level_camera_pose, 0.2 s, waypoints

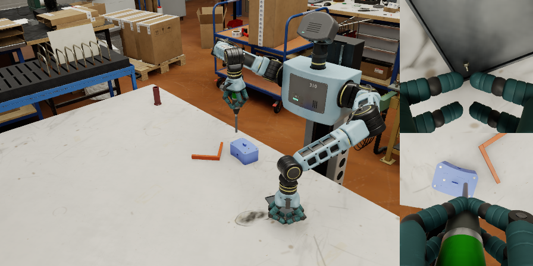R 114 666 1347, 3 100 2, -75 1 66, 0, tips 20 -4 125, 19 6 126, -19 9 128, -19 -15 130. L 249 916 897, -2 99 -12, 99 0 -17, 5, tips 19 11 109, 19 -11 109, -19 -11 109, -19 11 109. Base. Camera 929, -3 51 86, 100 6 0
R529666587503600502425501566000t500500500i500500500m500500500r500500500 L562729474498599488599500483005t500500500i500500500m500500500r500500500 B500500500

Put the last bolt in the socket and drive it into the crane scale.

Rt498514491i500472480m500469477r500537474
